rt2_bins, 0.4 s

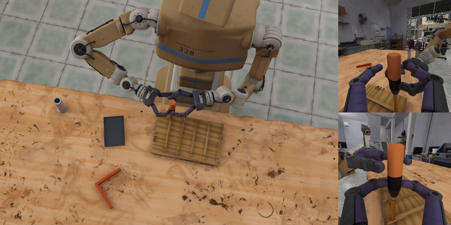R 351 -85 146, 39 92 0, 92 -39 1, 23, tips 0 -21 129, 0 19 130. L 347 -89 187, 36 -93 0, -93 -36 0, 55, tips 0 36 146, 0 -35 146. Base. Camera 995 -35 1742, -37 -4 -93, -16 99 2

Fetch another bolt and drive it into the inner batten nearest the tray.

0 131 127 129 131 133 128 238 128 128 128 128 128 128 125 135 129 128 128 128 143 128 128 128 128 128 128 128 128 128
